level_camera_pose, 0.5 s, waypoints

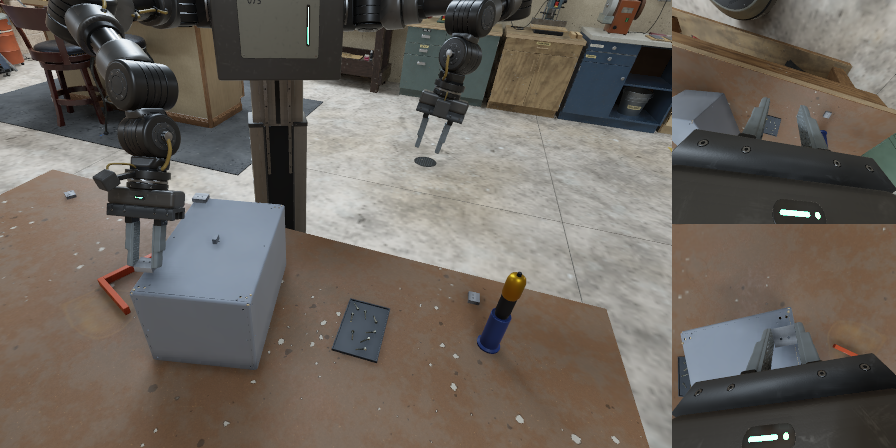R -303 454 502, -4 86 -50, -100 0 8, 30. L 249 391 892, -19 97 -14, 94 14 -31, 39. Base. Camera 678, 3 58 81, 100 -5 0
R424613375496586450400500508030 L562598473481597486594514469039 B500500500

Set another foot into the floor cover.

R424614374496586450400500508024
